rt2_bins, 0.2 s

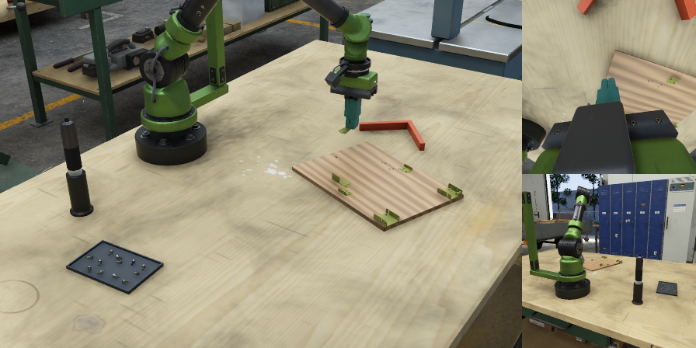R 357 235 834, 0 0 -100, 99 13 0, 0. Camera 1064 -1059 1503, -53 70 -48, 80 59 -2

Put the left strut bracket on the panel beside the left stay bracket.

0 142 126 128 128 128 176 255
